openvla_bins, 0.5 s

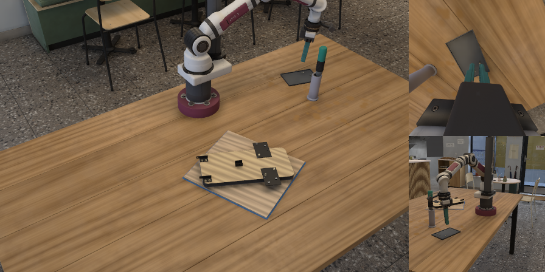R 432 -340 1858, -8 75 65, 22 -63 75, 11. Camera 1045, 0 -76 -65

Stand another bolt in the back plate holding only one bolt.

130 146 149 129 128 128 34
